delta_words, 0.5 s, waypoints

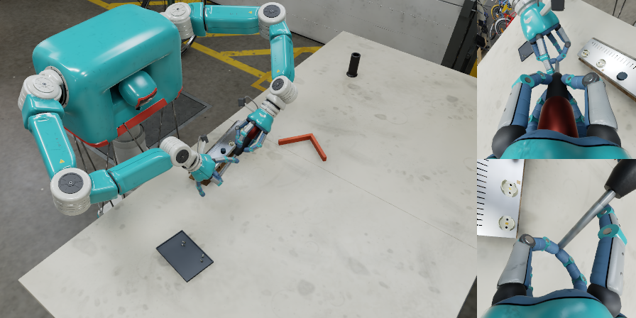R -57 1015 954, 54 79 28, 46 0 -89, 0, tips 0 -5 110, 76 0 121, 0 7 110, -76 0 122. L 16 933 1013, -59 62 -51, -73 -14 67, 22, tips 0 19 121, 18 0 122, 0 -17 121, -18 0 121. Base. Camera 1091, 0 70 71, 100 0 0

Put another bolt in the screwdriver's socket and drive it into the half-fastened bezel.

R right 1 up 2 away 1 tipaway 0t500506496i500500500m500488490r500500500 L left 1 near 2 tipaway 23 ccw 26 tipleft 20 close 15t501478487i469501478m504529480r532501477 B500500500
